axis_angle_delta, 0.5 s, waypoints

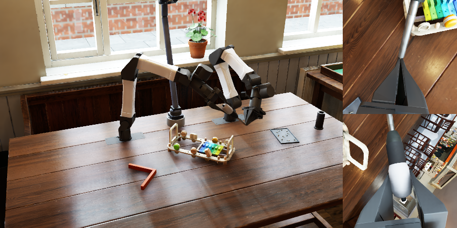R 343 122 220, 75 50 -44, -4 69 72, 34. L 323 244 115, 55 -45 -70, -82 -45 -35, 1. Camera 1708 -642 952, -84 30 -44, 34 94 -1

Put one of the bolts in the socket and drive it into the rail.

right position: -0.1 -0.1 -0.1; rotation: -0.53 0.85 -0.01 0.5; gripper: 2.4
left position: -0.1 -0.1 -0.2; rotation: -0.79 -0.15 -0.59 2.0; gripper: 0.0
